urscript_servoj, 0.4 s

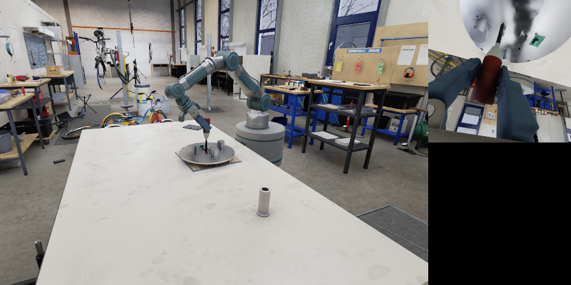R joints -20 45 72 13 101 -162, 501 229 184, -64 -1 -77, 0 -100 1, 37. Torso joints 87. Base. Camera 941 1381 530, -37 -87 -33, -92 39 1
servoj([-0.3498, 0.7831, 1.2592, 0.2214, 1.7559, -2.8266])
rq_move(151)
set_torso([0.087])
set_base([0.000, 0.000, 0.0000])

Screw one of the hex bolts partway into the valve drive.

servoj([-0.3500, 0.7781, 1.2618, 0.2220, 1.7585, -2.8252])
rq_move(177)
